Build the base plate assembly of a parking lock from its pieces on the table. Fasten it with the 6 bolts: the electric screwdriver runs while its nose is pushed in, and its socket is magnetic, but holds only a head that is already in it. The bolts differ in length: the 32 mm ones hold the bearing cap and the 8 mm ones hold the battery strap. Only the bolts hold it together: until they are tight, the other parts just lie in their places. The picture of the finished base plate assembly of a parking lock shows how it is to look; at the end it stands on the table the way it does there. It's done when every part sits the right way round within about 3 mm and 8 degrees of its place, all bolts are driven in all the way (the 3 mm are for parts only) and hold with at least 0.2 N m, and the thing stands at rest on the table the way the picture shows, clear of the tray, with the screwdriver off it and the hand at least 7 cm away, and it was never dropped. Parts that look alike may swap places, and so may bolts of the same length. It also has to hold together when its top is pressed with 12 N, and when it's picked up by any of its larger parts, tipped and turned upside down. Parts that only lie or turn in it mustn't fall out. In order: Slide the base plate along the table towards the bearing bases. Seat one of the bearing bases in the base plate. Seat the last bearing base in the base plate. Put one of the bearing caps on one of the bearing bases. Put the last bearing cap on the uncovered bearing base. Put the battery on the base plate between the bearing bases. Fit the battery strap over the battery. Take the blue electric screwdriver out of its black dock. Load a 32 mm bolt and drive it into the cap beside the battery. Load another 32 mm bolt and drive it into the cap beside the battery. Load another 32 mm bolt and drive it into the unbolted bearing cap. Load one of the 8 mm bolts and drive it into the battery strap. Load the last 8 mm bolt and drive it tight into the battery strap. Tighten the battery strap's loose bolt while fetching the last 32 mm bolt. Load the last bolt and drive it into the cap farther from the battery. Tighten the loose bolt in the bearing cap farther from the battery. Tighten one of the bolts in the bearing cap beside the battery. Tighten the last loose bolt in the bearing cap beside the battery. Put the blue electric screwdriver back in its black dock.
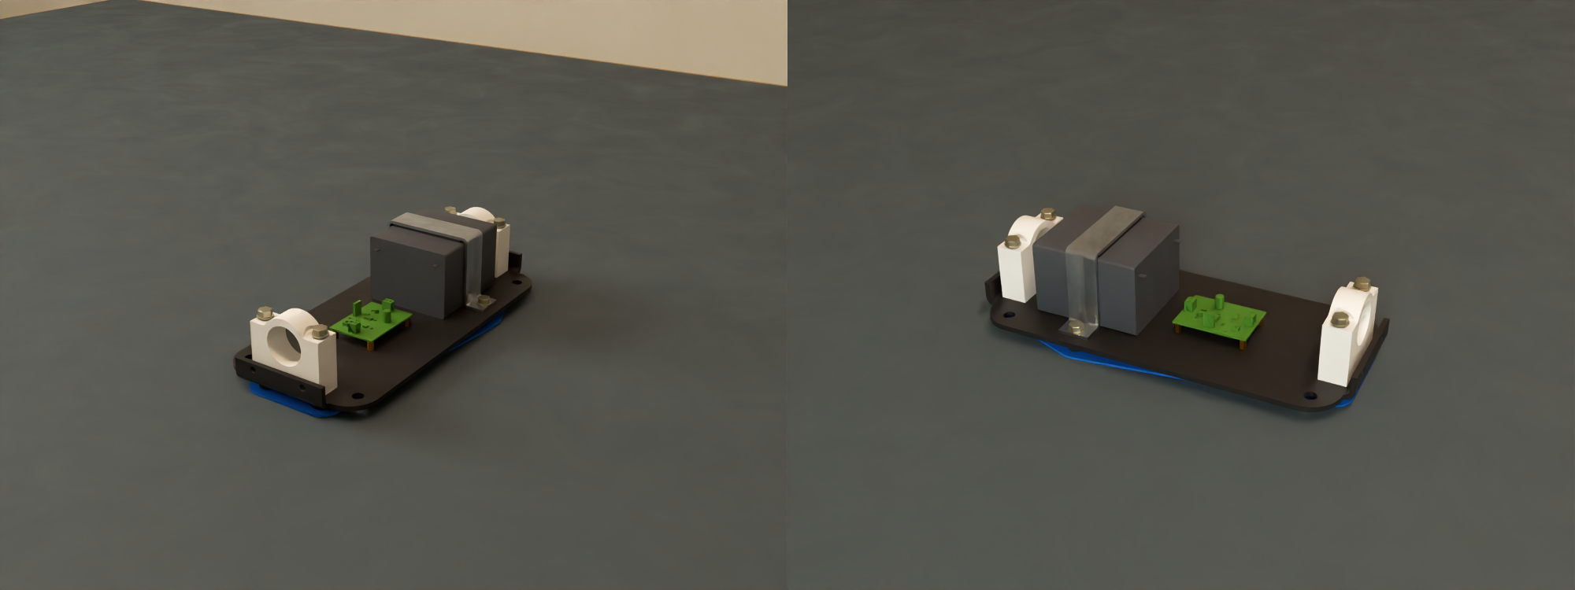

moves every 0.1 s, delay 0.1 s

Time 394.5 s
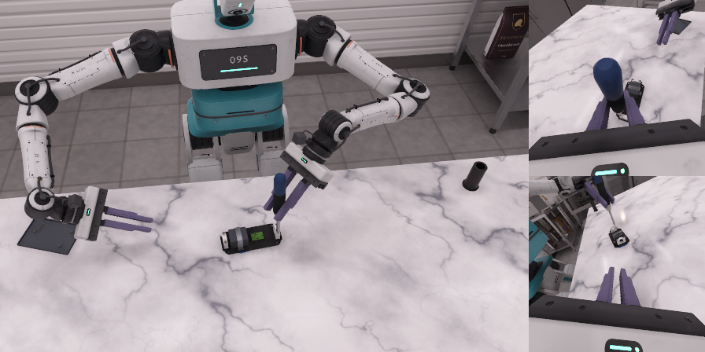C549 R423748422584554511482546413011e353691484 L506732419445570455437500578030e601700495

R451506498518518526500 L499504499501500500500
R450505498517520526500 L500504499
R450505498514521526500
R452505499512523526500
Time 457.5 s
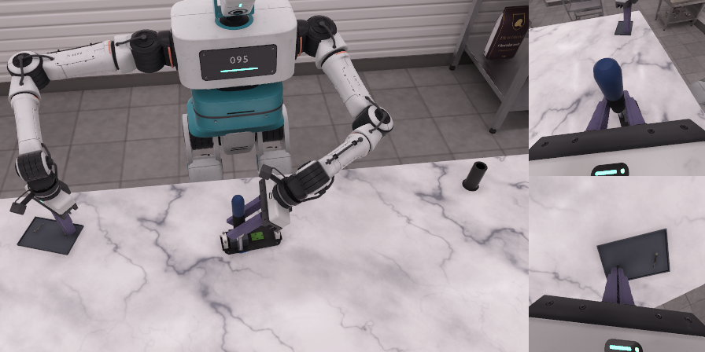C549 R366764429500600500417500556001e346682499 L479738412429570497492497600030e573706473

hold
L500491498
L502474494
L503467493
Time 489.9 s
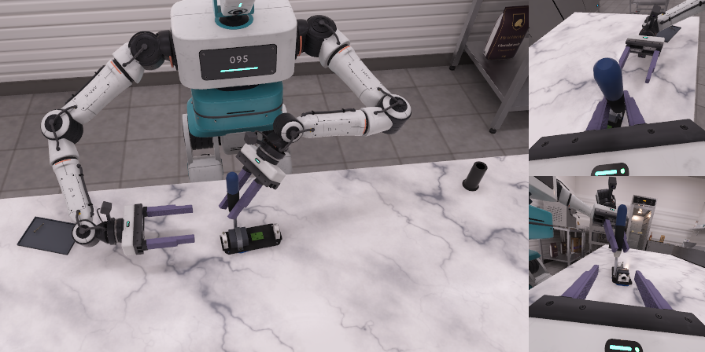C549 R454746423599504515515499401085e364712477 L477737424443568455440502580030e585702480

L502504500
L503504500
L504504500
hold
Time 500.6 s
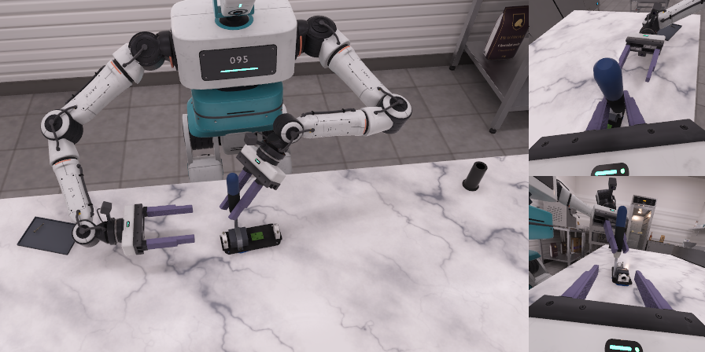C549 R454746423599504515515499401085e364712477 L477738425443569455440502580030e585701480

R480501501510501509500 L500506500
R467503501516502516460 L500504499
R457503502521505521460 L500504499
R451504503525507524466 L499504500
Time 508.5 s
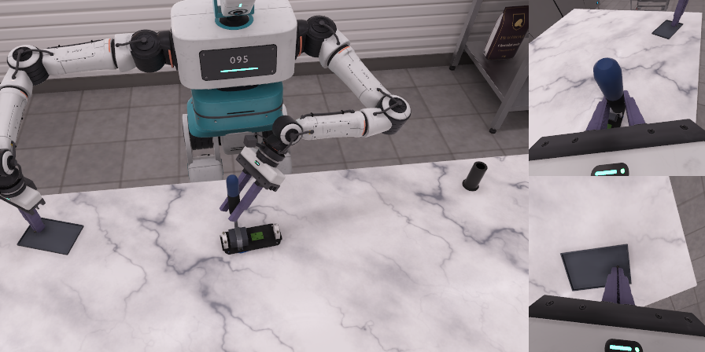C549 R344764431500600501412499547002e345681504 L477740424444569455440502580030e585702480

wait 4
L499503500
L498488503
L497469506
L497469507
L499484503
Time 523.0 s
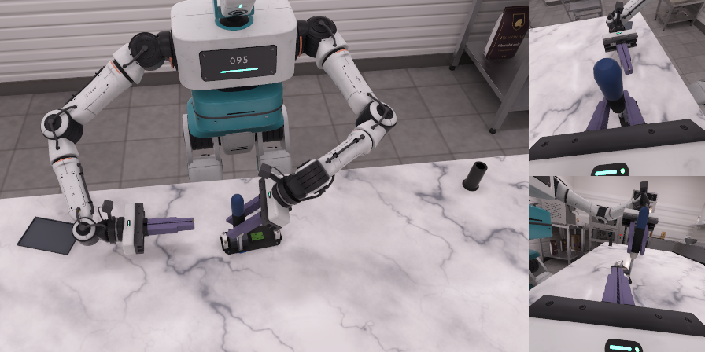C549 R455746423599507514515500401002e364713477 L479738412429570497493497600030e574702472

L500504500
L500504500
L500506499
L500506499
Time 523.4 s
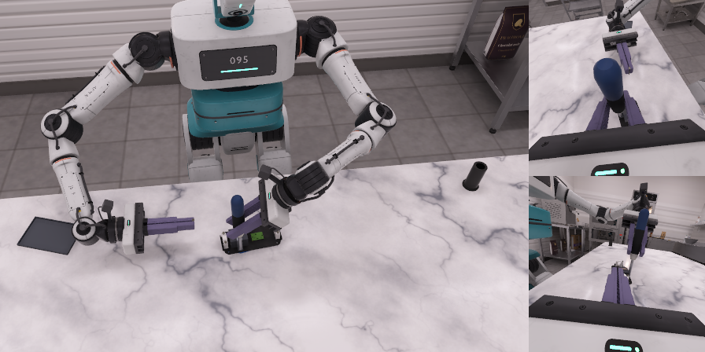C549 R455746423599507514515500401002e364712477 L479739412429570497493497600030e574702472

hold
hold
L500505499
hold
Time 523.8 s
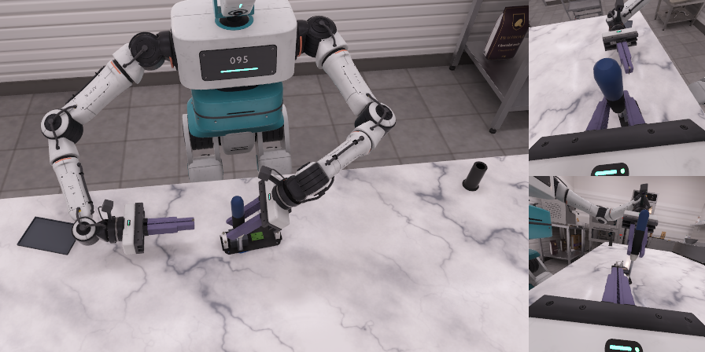C549 R455746423599507514515500401002e364713477 L479739412429570497493496600030e573702472

L500505500499500500500
hold
hold
hold
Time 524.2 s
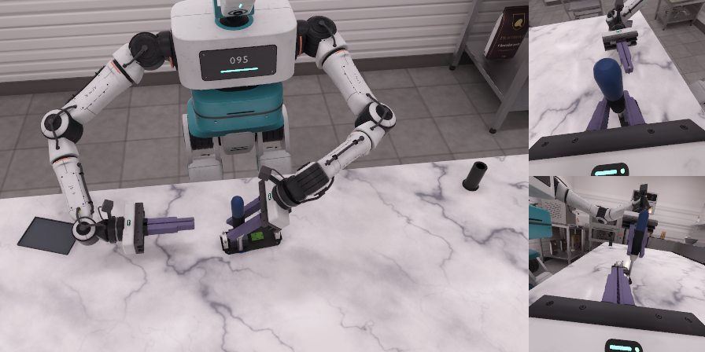C549 R455746423599507514515500401002e364713477 L479739412429570497493497600030e574702473

hold
hold
hold
hold
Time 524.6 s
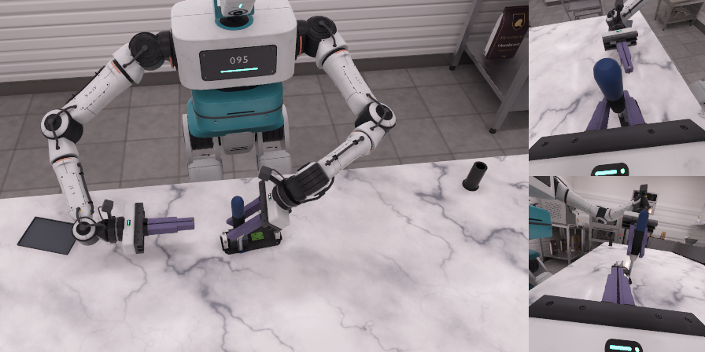C549 R455746423599507514515500401002e364713477 L479739412429570497493497600030e574702473

L500505499
hold
L500505499
hold
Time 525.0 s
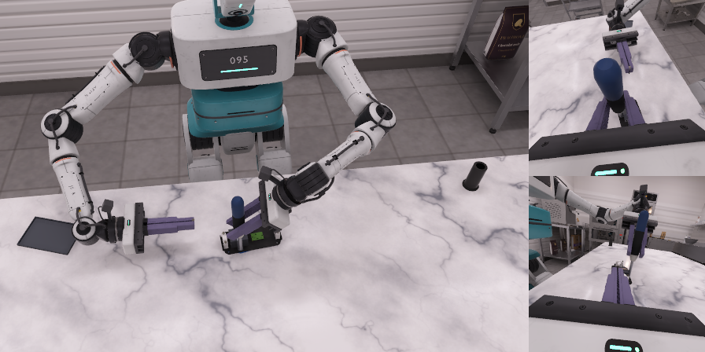C549 R455746423599507514514500401002e364713477 L479739412429570497493496600030e574702473

L500505499
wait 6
L500502498
L501483495e500488497
L502466491
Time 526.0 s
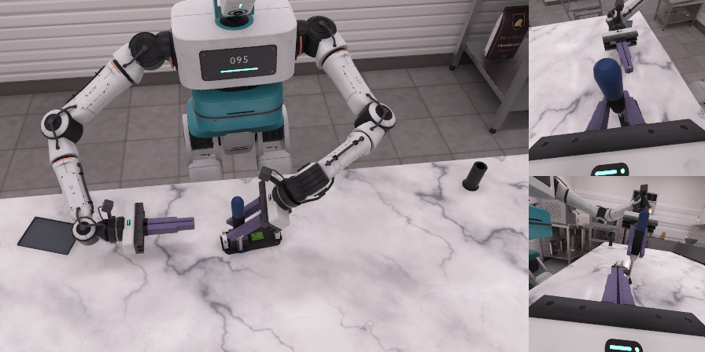C549 R455746423599507514514500401002e364712477 L479737412429570498493496600030e573701472

L502470493
L500489499
hold
hold
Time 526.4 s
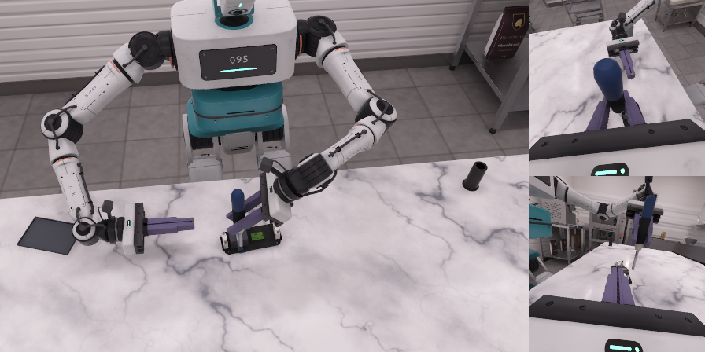C549 R455746423599507514515500401002e364712477 L480730410429570497493497600030e573697471

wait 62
L500498500
L498496501500499500500
L494492502500496499500
L485487503500490497500
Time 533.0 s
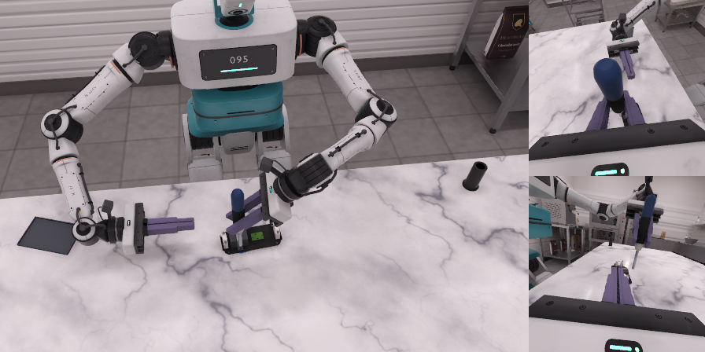C549 R455746423599507514515500401002e364712477 L479729410429570496491497600030e573696471

L475483505501484496500
L467481507500477496500
L463480510500473497500e488470491
L462480512499471499500
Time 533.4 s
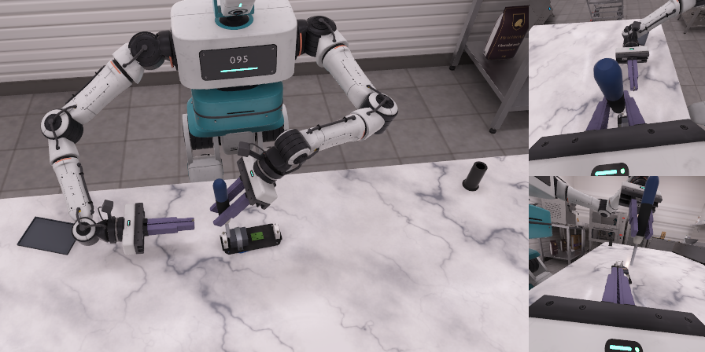C549 R455746423599507515515500401002e364712477 L469723412436574480468498595030e571690469

L464481512498471501500
L471485511497475503500
L478489509497481504500
L487494506499489503500
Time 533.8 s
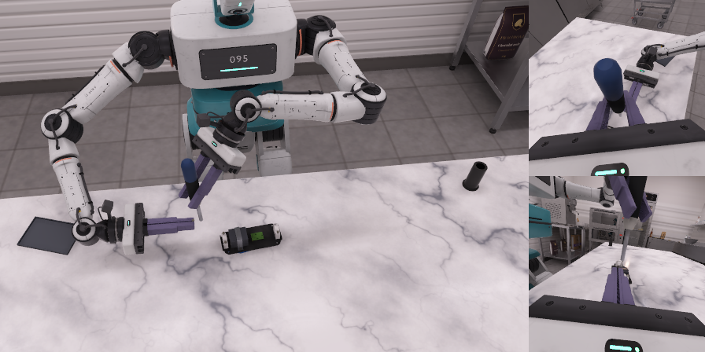C549 R455746423599507515515500401002e364712477 L454715417449572453433500574030e560679464

L495498503500495502500
L499499500500498501500
L500500500
hold
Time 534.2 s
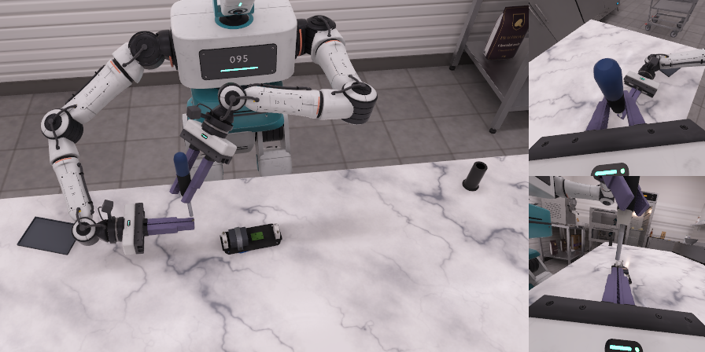C549 R455746423599507514515500401002e364712477 L450714419452570447425499566030e556678463

hold
hold
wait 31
L501502500
L502508498
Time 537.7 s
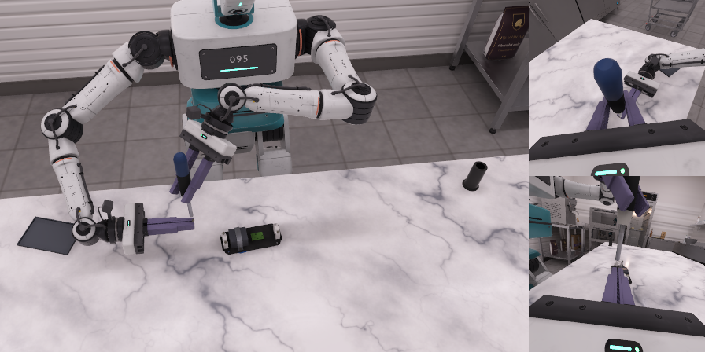C549 R455746423599507514515500401002e364712477 L450714419452570447425499566030e556678463

L503510497
L502505498
hold
hold
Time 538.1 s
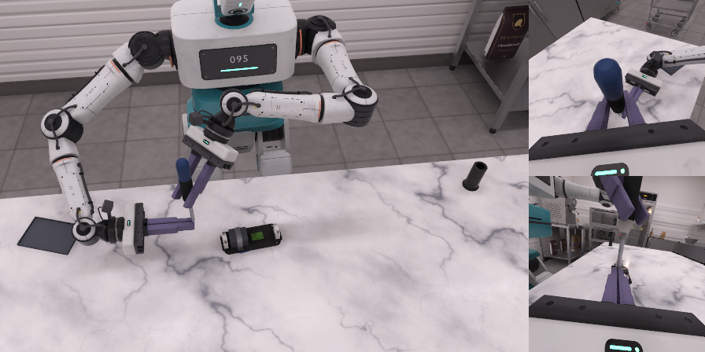C549 R455746423599507514515500401002e364712477 L451717418452570447425499566030e557680463

L500499500
hold
hold
L499499501
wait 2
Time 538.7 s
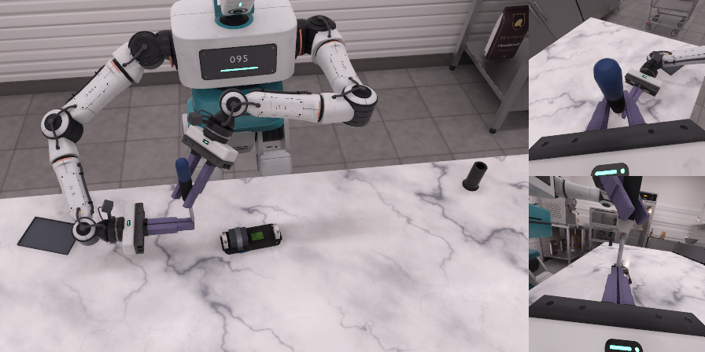C549 R455746423599507514515500401002e364712477 L451717418452570447425499566030e556680463

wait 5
L501500501
hold
hold
L500499501
hold
hold
hold
hold
L500501501
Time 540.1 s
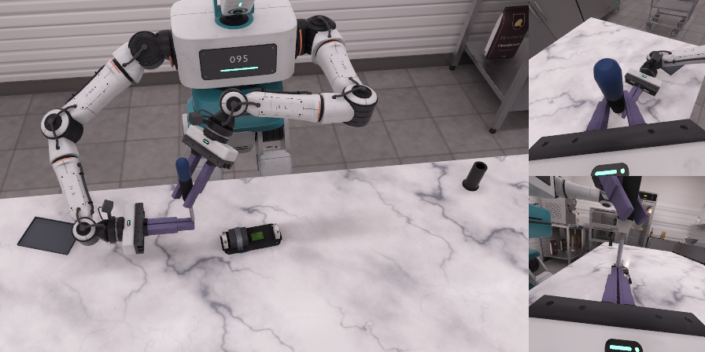C549 R455746423599507515515500401002e364712477 L451718418452570447425499566030e557680463

L500502501
L500503501
L500503500
L500504501
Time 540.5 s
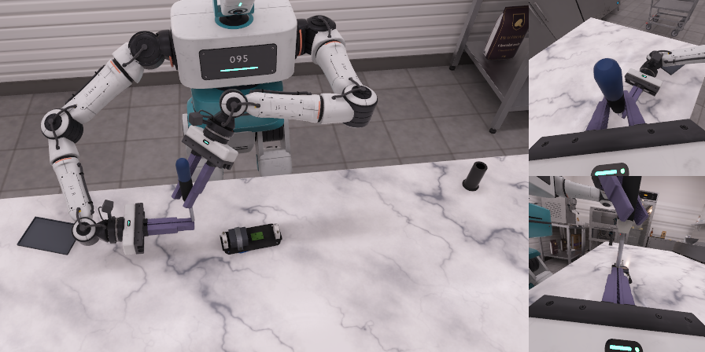C549 R455746423599508515515500401002e364712477 L451718418452570447425499566030e557680463

L501505501
L501507501
L500507500
hold
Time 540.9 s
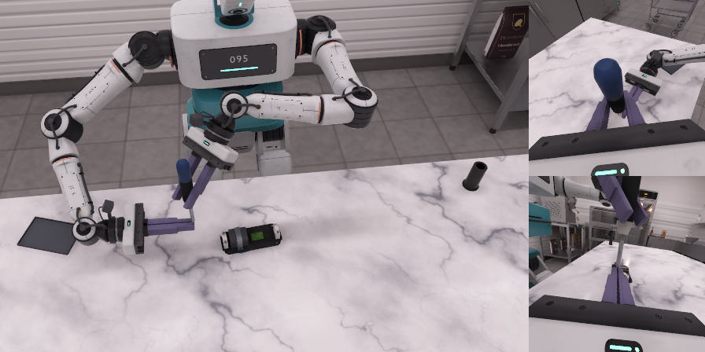C549 R455747423599508515515500401000e364712477 L451719418452570447425499566030e557681463

hold
R501496500500500498500
hold
L501500501
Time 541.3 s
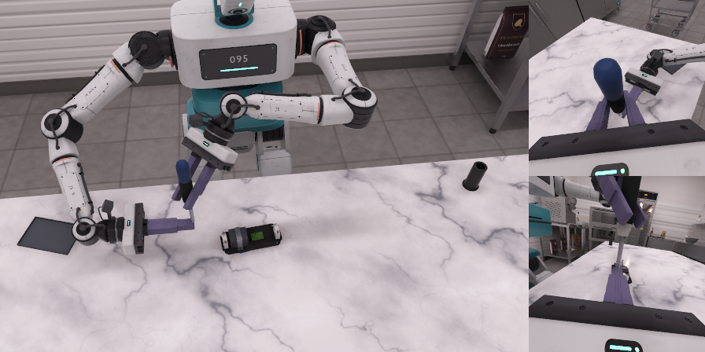C549 R455746423599508515515500401000e364712477 L451720418452570446425500566030e557681463

R500498500 L501499501
L500500501
hold
hold
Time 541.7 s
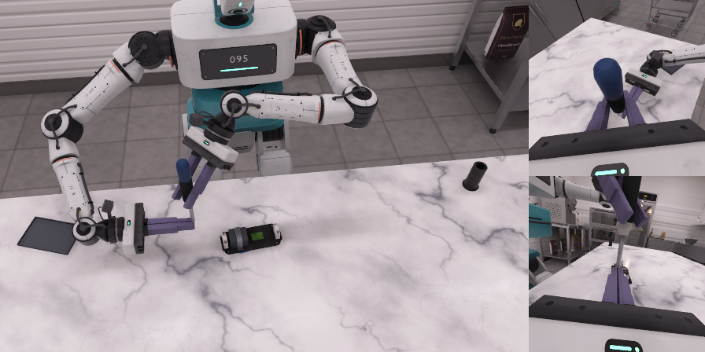C549 R455746423599507515515500401002e364712477 L451719418452570447425499566030e557681463

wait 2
R500499500500500500540
R500499500500500500540
R500499500500500499540
R500499500500500499540
R500502501500500500540
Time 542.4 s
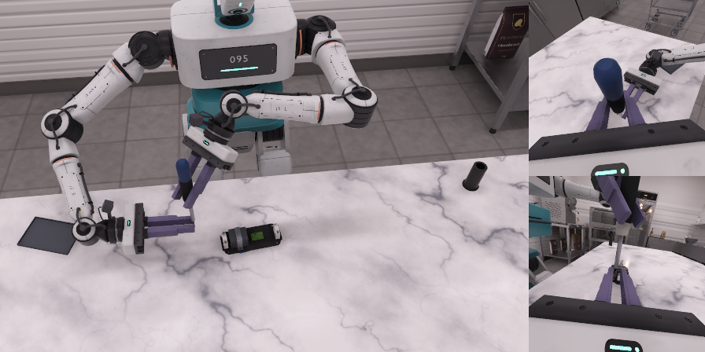C549 R455746422599507515515500401027e364712477 L451719419452571447425499566030e557681463

R499502501500500500540
hold
hold
hold
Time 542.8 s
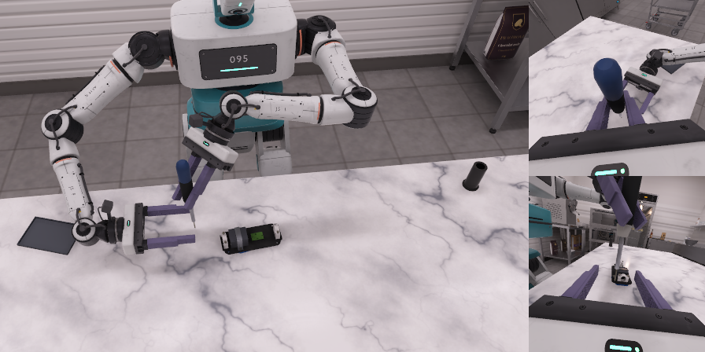C549 R455746423599507515515499401085e364712477 L451719418453570447425499566030e557681463

L500497500
L500495500e500494500
L501495500
hold
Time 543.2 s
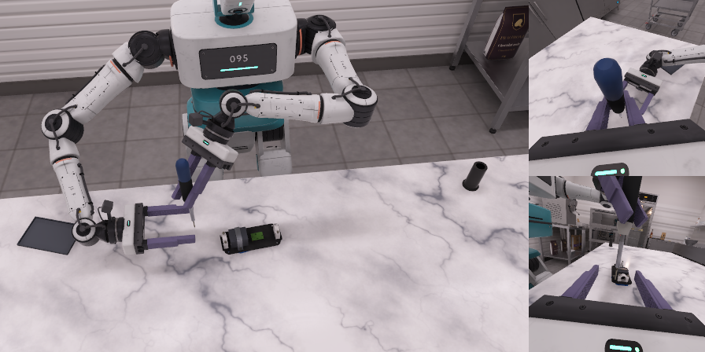C549 R455746423599507515515499401085e365712477 L451718418452570447425499566030e557679463

hold
hold
hold
hold
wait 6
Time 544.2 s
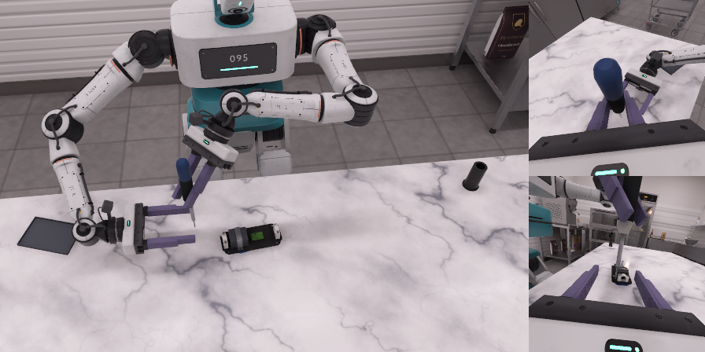C549 R455746423599507515515500401085e365712477 L451718418452570447425499566030e557680463

hold
hold
hold
hold
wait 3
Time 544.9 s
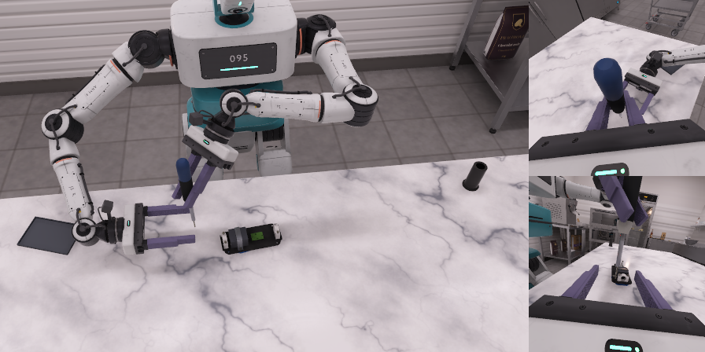C549 R455746423599507515515500401085e365712477 L451718418452570447425499566030e557680463

hold
hold
hold
hold
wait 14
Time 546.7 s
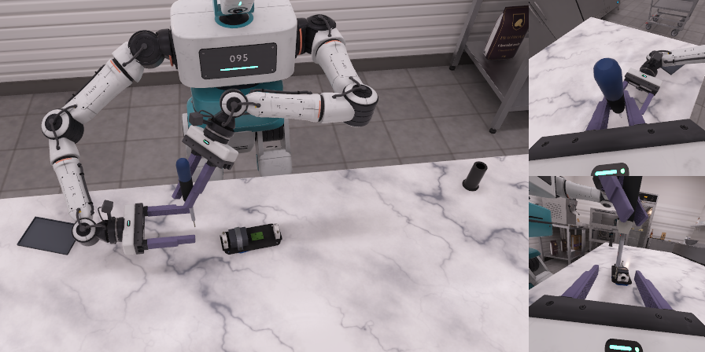C549 R455746423599507515515500401085e365712477 L451718418452570447425499566030e557680463

hold
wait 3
L504499501
L511499502
L522499504500502500500
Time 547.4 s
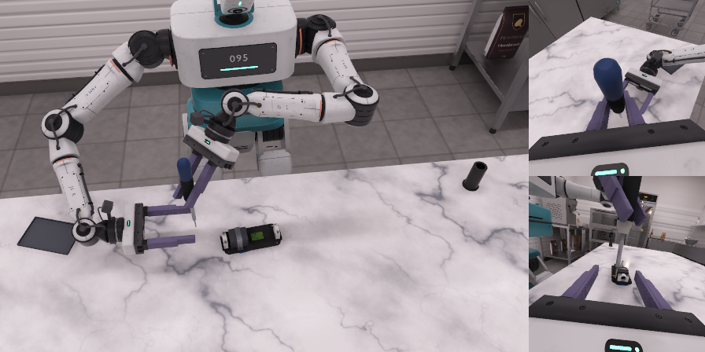C549 R455746423599507515515500401085e365712477 L452718418452570447425499566030e558680463

L532499506500503500500
L540499506500504500500
L544499506500504500500
L547499507500504500500e546500525
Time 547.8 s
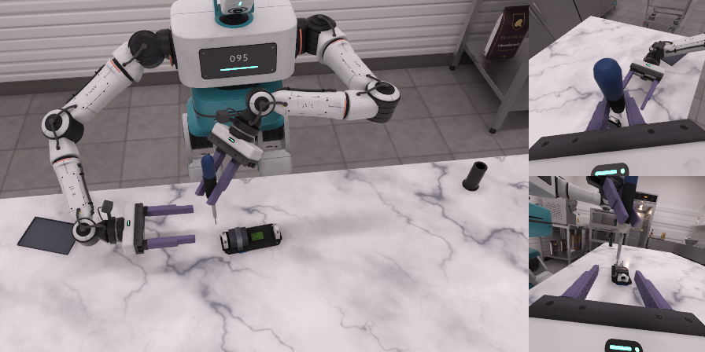C549 R455746423599507515515500401085e365712477 L467718421450570449428499570030e571681468

Re499499500 L548500509500505500500
L548500508500505499500
L547500507500504499500
L543503507500504500500
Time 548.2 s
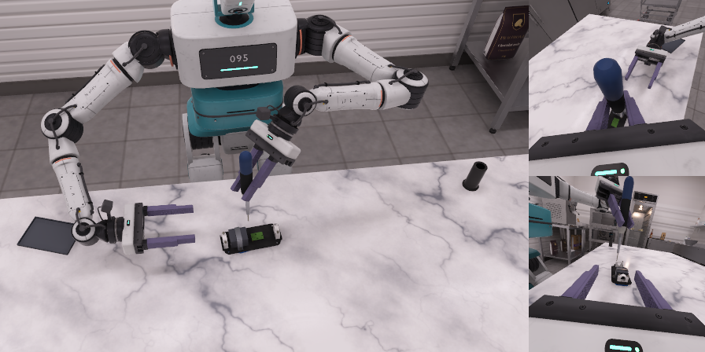C549 R455746423599507515515499401085e364712477 L488718424447570452433500575030e591681481

L538503506500504500500
L528506503
L517509501500501500500
L508508500
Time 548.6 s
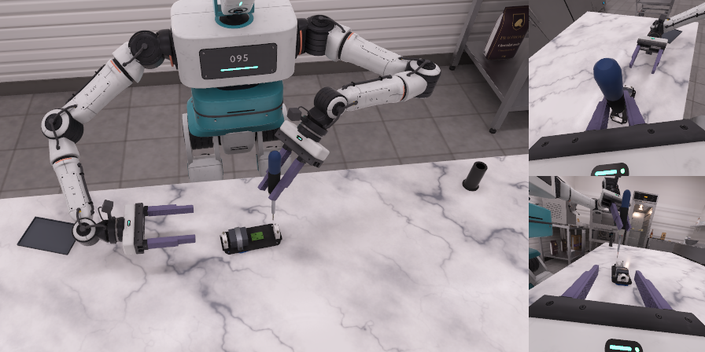C549 R455746423599507515515500401085e364712477 L504721426444570455437500578030e604684496

L503505500
hold
hold
hold
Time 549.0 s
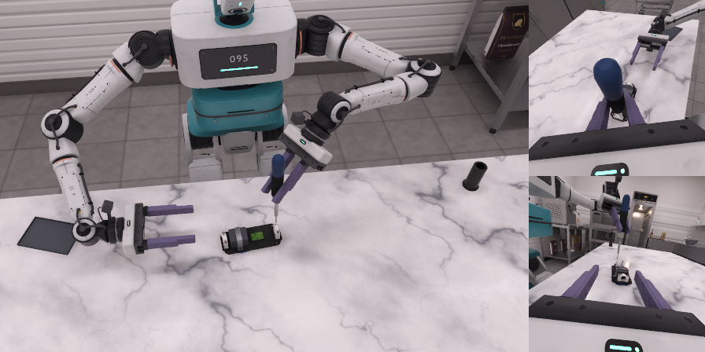C549 R455746423599507515515500401085e364712477 L504723426444570455437500578030e605685497

hold
hold
hold
hold
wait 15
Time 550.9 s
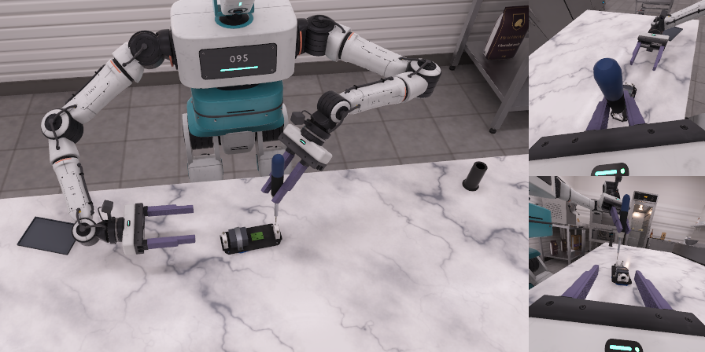C549 R455746423599507515515500401085e364712477 L504723426444570455437500578030e605685497

hold
hold
hold
hold
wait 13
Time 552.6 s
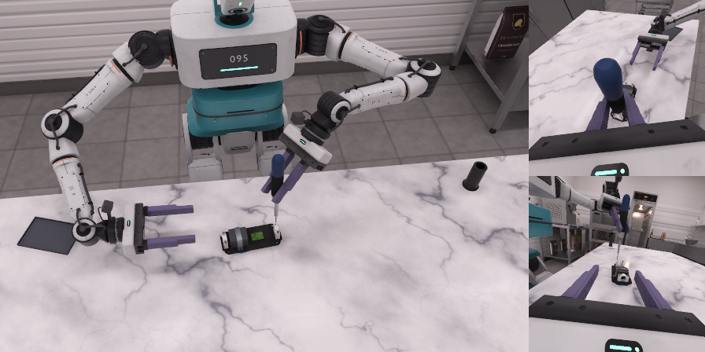C549 R455746423599507515515500401085e364712477 L504723426444570455437500578030e605685497

hold
hold
hold
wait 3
L500500500
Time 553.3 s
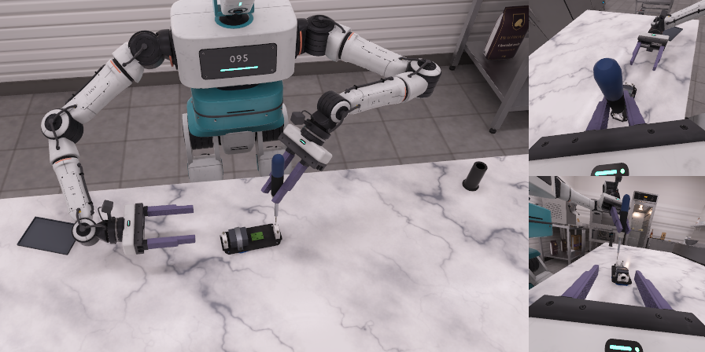C549 R455746423599507515515500401085e364712477 L504723426444570455437500578030e605685497

L499501500
L499502500
L500502500
L500501500
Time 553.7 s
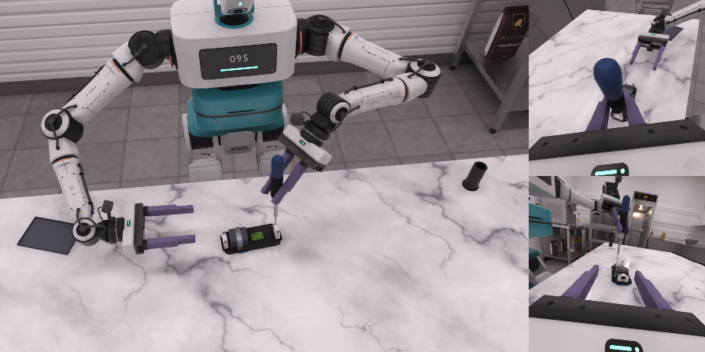C549 R455746423599507515515500401085e364712477 L504724426444570455437500578030e604685496

L500501500
hold
L500499500
hold
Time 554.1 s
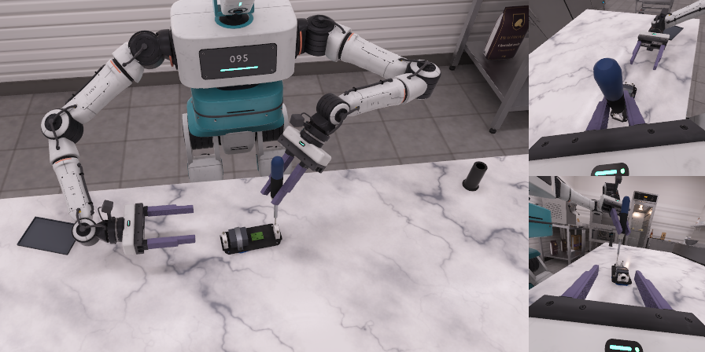C549 R455746423599507515515500401085e364712477 L504724426444570455437500578030e604686496

hold
hold
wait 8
L501499501
hold
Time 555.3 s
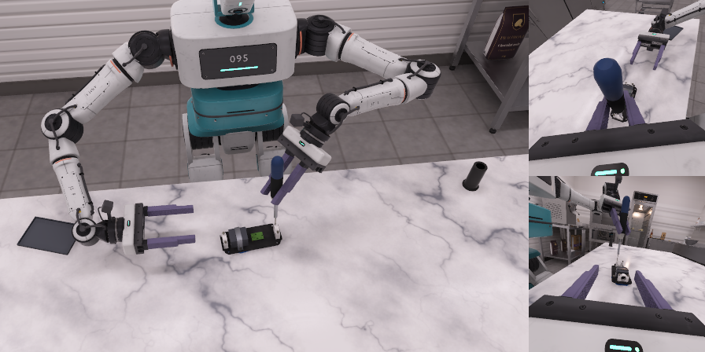C549 R455746423599507515515500401085e364712477 L504724426444570455437500578030e604685496

hold
hold
hold
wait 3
L500501500
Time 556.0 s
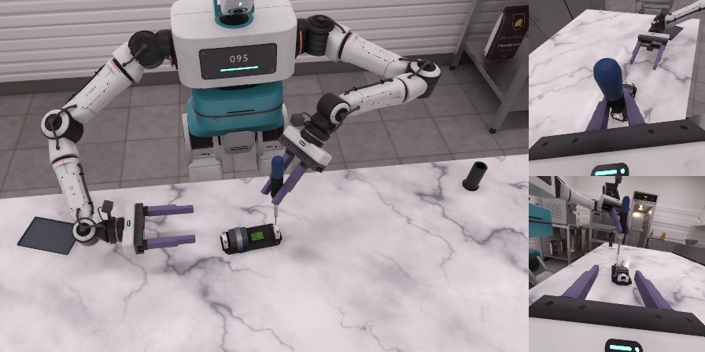C549 R455746423599507515515500401085e364712477 L504724426444570455437500578030e604685497

L500503500
L500503501
L501502501
L501502500
